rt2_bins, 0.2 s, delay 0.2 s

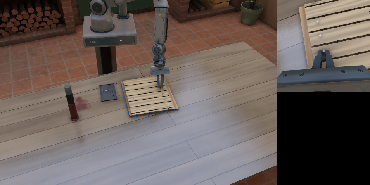R 474 329 31, 50 -2 -87, -4 -100 0, 10. Base. Camera 1711 56 1097, -74 8 -66, 12 99 0

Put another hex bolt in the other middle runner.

0 128 125 132 128 132 126 231 128 128 128
